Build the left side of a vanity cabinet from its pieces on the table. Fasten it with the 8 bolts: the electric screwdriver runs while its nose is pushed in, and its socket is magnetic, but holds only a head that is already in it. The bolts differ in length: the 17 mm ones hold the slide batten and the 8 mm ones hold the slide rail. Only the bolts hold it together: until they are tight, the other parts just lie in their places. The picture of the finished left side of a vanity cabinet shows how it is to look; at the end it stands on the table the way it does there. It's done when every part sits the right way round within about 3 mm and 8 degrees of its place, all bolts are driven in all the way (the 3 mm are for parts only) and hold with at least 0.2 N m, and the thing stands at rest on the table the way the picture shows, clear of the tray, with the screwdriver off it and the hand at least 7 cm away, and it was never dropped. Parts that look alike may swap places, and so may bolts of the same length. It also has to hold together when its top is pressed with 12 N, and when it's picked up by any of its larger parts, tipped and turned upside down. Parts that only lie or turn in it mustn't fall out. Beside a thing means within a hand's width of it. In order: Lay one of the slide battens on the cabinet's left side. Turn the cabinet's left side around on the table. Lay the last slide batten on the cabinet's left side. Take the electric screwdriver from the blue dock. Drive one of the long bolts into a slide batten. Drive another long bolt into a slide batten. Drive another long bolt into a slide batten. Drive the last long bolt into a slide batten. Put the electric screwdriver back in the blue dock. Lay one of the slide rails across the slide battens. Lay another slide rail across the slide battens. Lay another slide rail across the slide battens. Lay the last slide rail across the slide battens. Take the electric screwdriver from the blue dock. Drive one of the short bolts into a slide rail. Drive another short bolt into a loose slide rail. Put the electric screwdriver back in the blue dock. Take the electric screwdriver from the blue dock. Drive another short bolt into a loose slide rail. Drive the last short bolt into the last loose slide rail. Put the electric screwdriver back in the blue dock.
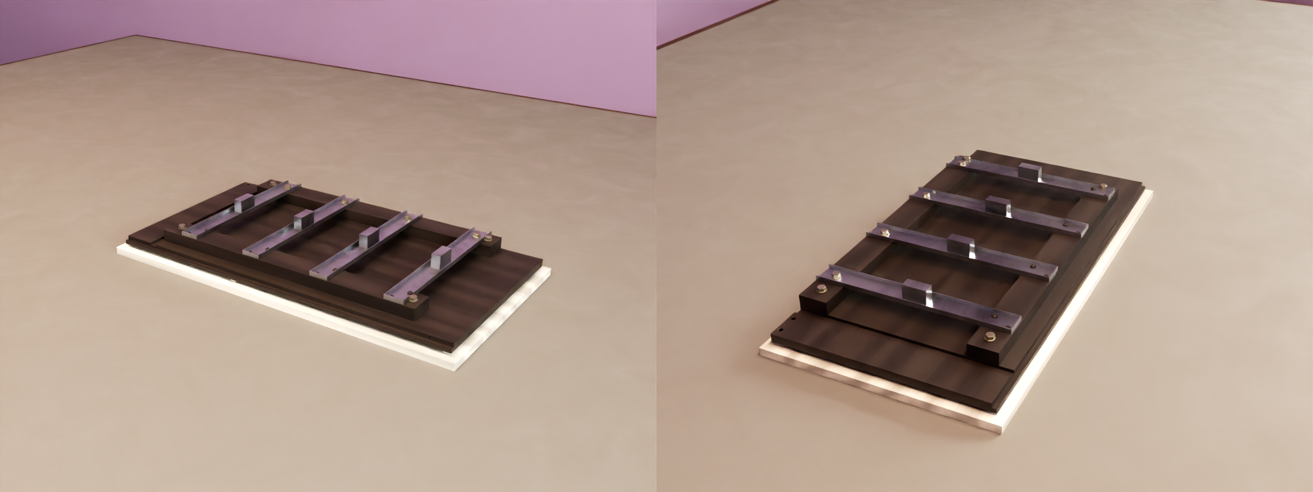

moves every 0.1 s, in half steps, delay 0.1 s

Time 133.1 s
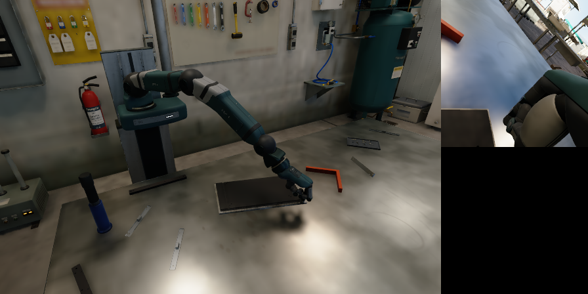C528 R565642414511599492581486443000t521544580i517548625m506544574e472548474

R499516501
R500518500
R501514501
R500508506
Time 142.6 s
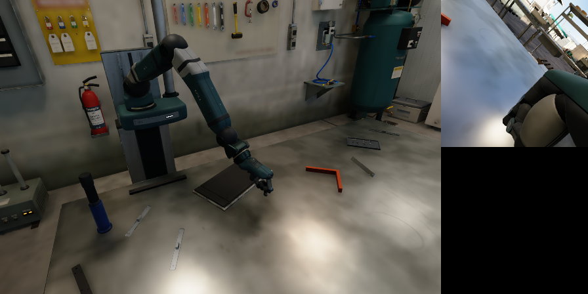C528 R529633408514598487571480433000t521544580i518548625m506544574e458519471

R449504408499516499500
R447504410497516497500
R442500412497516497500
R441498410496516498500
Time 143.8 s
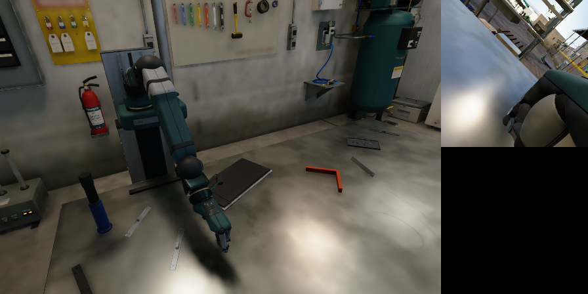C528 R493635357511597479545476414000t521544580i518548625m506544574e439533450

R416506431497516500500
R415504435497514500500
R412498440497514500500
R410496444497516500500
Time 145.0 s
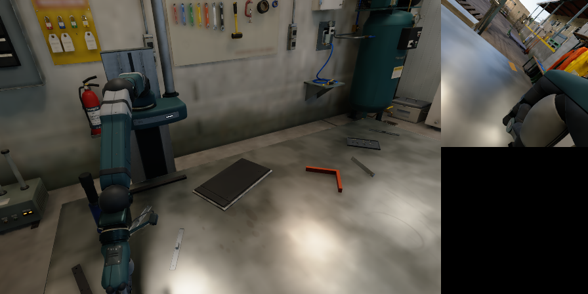C528 R435635321504596471514471405000t521544580i518548625m506544574e414549439

R420504467497512500500
R446514477497508500500
R469528488
R489534494
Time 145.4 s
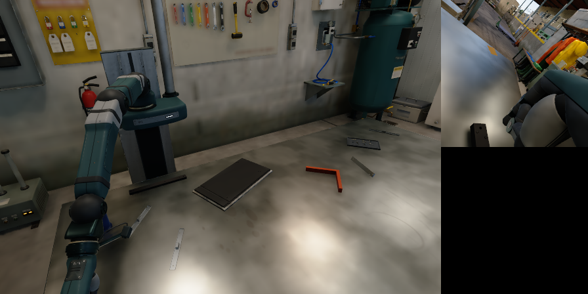C528 R424637316503595470508470405000t521544580i518548625m506544574e409557438

R496532498
R499520501
hold
hold
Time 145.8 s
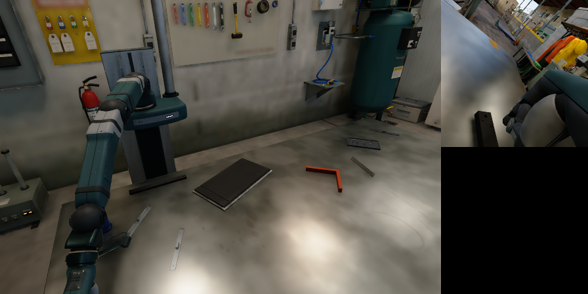C528 R423642316502595469508469405000t521544580i518548625m506544574e409562438

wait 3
R500502500
R499508501
R496516501
R496518501
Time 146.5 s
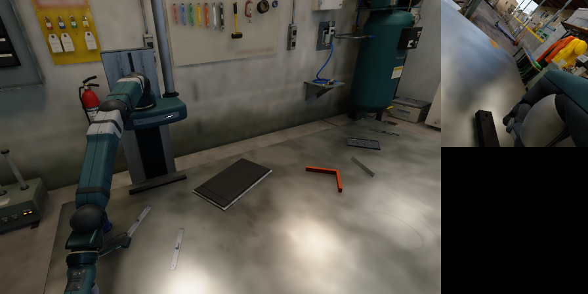C528 R422644316502595469508469405000t521544580i518548625m506544574e409563438

R497516500
R501508501
R504502504
R510500507
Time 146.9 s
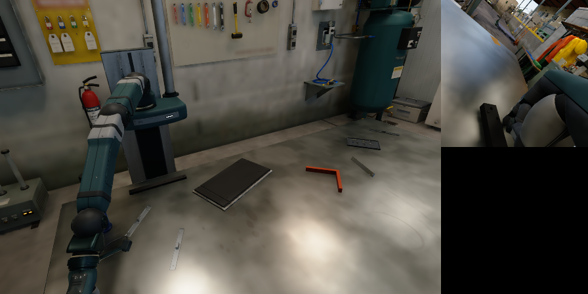C528 R422646316502595469508469405000t521544580i518548625m506544574e409565438

R514500512500498500500
R523498519500496500500
R533498529500496500500
R540500540500494500500
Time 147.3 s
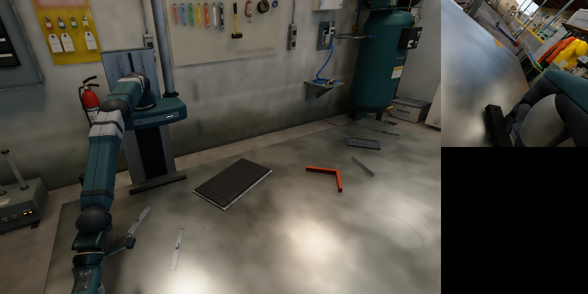C528 R427646320503595469510469405000t521544580i518548625m506544574e411558438

R541502550500494500500
R539502554500494500500
R539500557500494500500
R535500558501494501500
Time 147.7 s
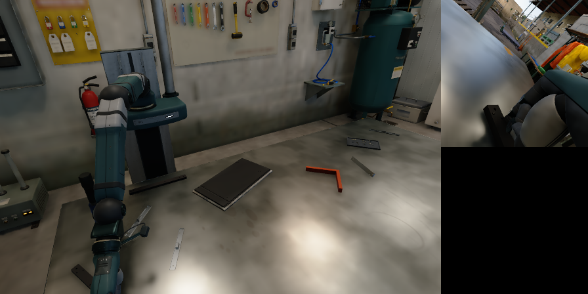C528 R434646329505595469514468406000t521544580i518548625m506544574e415547439

R530500559503494500500
R528500562503494500500
R523500560500494500500
R518500552500496500500
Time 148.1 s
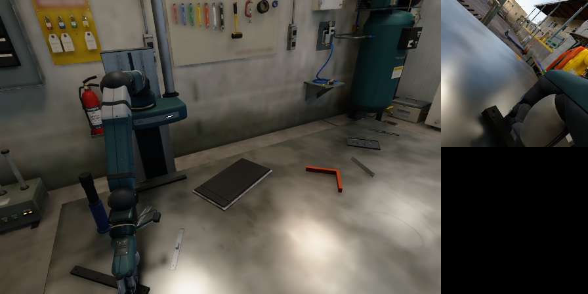C528 R440646342506595469518469407000t521544580i518548625m506544574e418538441

R514500542
R509500533501498499500
R506498521
R504494507
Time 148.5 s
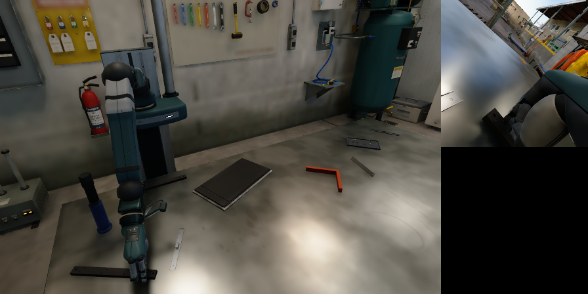C528 R443646350507595469520469407000t521544580i518548625m506544574e419533443

R500484497
R500464494
R500450497
R499448499
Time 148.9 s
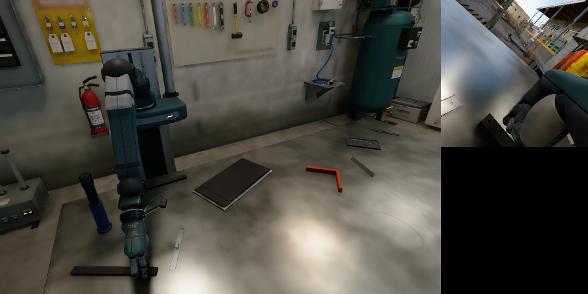C528 R443640350507595469520469407000t521544580i518548625m506544574e419528444

R497458500
R497476500
R500492500
hold
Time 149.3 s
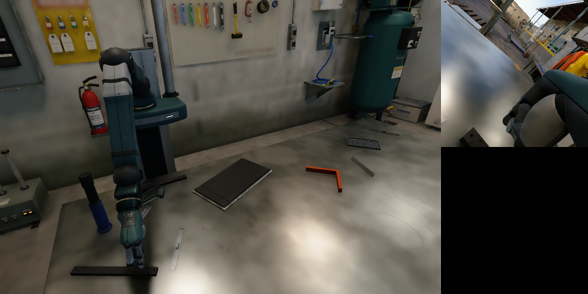C528 R443634350507595470519469407000t521544580i518548625m506544574e418524446

R500500500
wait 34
Rt499500501i499502500
Rt499499513i498513503
Rt497486535i497533504
Rt493459543i496545502
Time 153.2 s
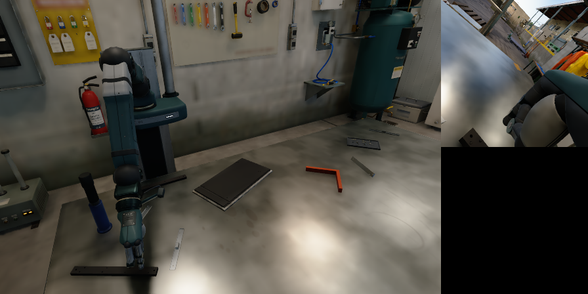C528 R443634350507595470520469407000t520543594i516558627m506544574e418524446

Rt495447530i499543498
Rt497456510
Rt500479499i501514497
Rt500492498i501508498
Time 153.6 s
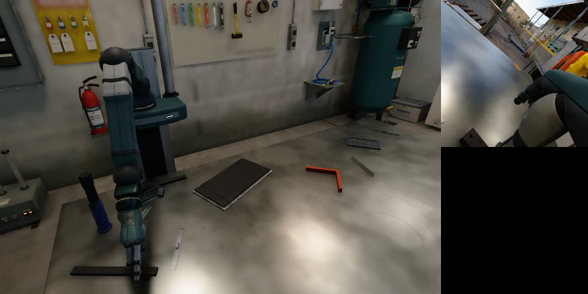C528 R443634350507595470520469407066t515491624i515600625m506544574e418524446

hold
hold
hold
hold
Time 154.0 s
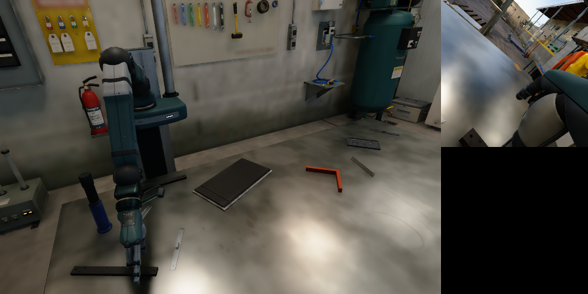C528 R443634350507595470520469407071t515488623i515604624m506544574e418524446

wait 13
R490502501503502500500t500511501i499487501
R470506503510508499500
R443512506519514496500t500513501i500488499
R419518510526522495500t500510496i500491489
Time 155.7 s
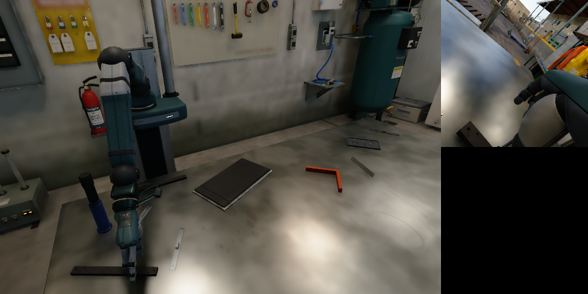C528 R437635351506597476514475404053t515499624i515590625m506544574e416523446

R407520515530524494500t500511490i501488483
R406518519530526494500t501513483i501490484
R419514518524524494500i502491491
R439510513519518496500t501509491i501497498
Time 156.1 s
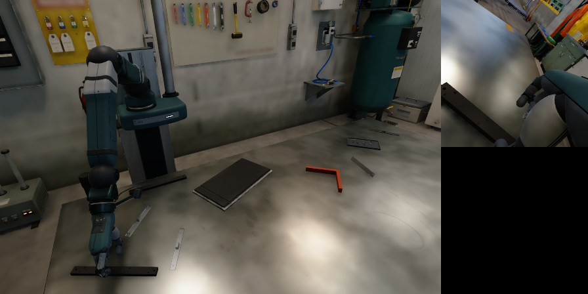C528 R417640356509599496494496400030t516515609i516575608m506544574e408522445

R463506507511510498500t500504497i500497500
R484502504t500503499
Rt500501499i500499499
Rt500504499i501496499m500500498
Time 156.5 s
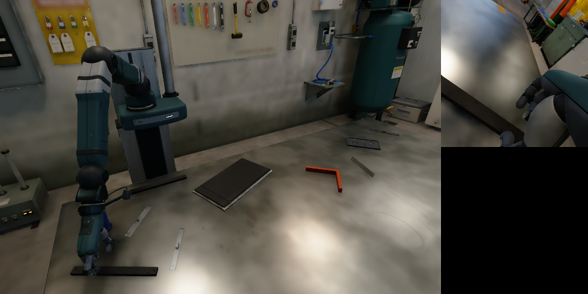C528 R414640357510600499491500400025t516519607i516574607m506544574e405522445

Rt500506498i501494498m500500497
Rt500506499i501494499m500500497
Rt500499501i499503501m500500502
Rt500497501
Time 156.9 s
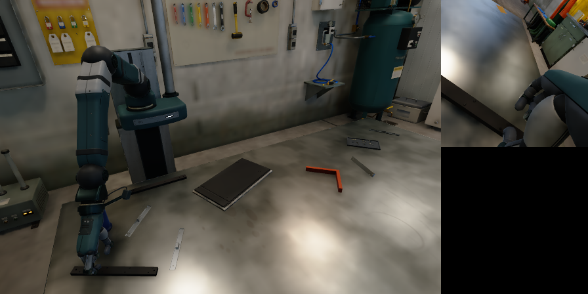C528 R414640357510600499491500400017t516524606i517569607m506544572e405522445

hold
Rt500498500
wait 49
R510510496
R524522494501496499500
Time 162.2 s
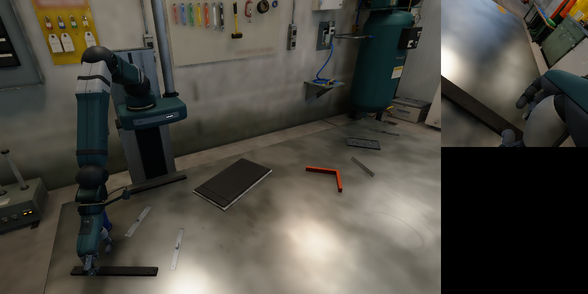C528 R414640357510600499491499400024t516520606i516574608m506544575e406523445

R530532494501494501500
R531534495500494500500
R521532497
R510526496
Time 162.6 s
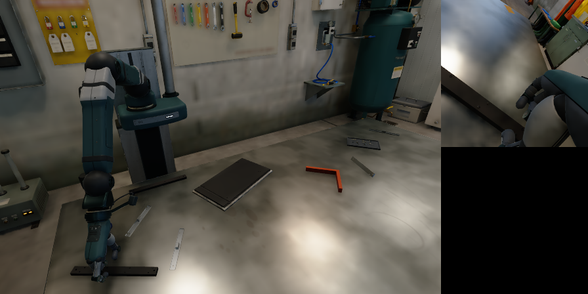C528 R420647356510600500495500400024t516520606i516574608m506544575e408529443

R501518499
R501506499500500500500
hold
hold
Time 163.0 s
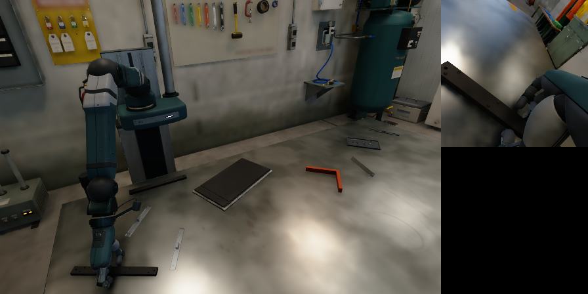C528 R421650355510600500495500400024t516520606i516574608m506544575e409531442

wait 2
R499500501
R497502500
R497504500
R499506501
hold
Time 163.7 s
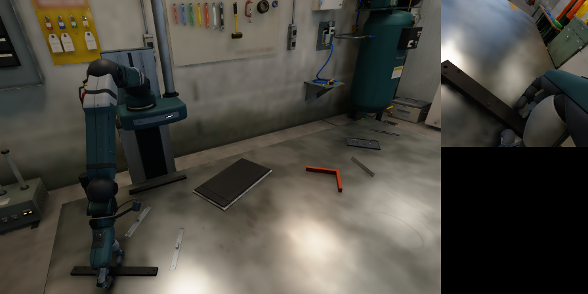C528 R421650355510600500495500400024t516520606i516574608m506544575e409531442

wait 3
Ri500499500
Rt500501500
Rt500503499i500497499m500500499
Rt501505499i501495499m500500497
Rt501506499i501494499
R501500499t501505499m500500497
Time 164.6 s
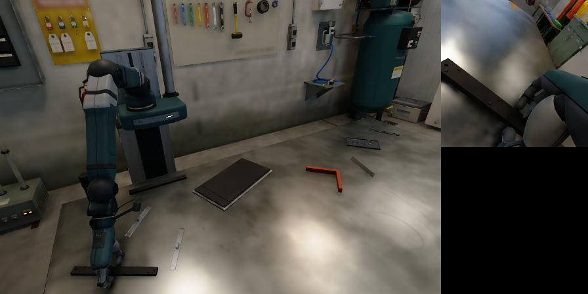C528 R421651355510600500495500400016t517526605i517568607m506544572e409532442

Rt500504499i500497499m500500497
R500502500t500502500i500499500m500500497
Rt500503500i500497500m500500497
Rt500503500i500497500m500500497
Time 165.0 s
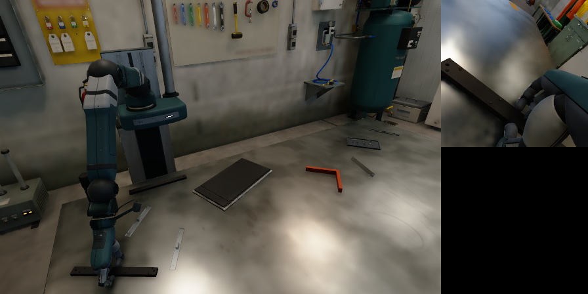C528 R421651355510600500495500400011t517529605i518566606m506544568e409532442

Rt500504499i500496499m500500497
R500502500t501504499i501496499m500500497
Rm500500497
Rm500500497
Rt500504499i500496499m500501498
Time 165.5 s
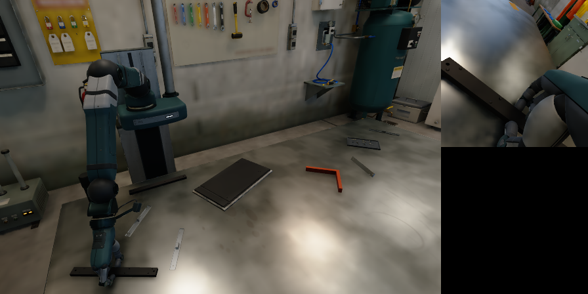C528 R421651355510600500495500400009t518531605i518564606m506544564e409532442

hold
Ri500495499m500501499
R500504500t501504499
Ri501495499
Rt501505499
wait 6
R500502500
R500482500
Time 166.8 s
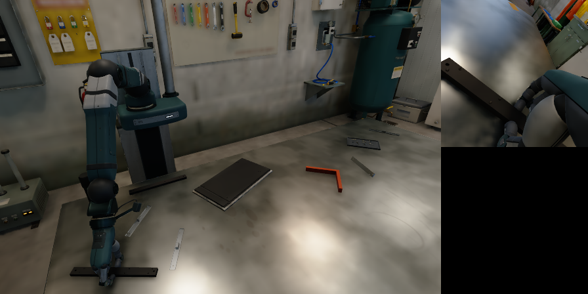C528 R421651355510600500495500400009t518531606i518564607m506545563e409532442

R499458501
R499428501i501494498
R504410504t500505498
R528418515500494500500
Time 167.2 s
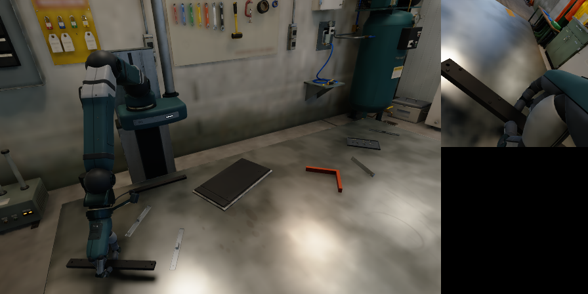C528 R421638356510600499495500400009t518531606i518564608m506545563e408522446

R556440530501490501500
R578468545501486501500
R586488554500484500500
R590500561500482500500
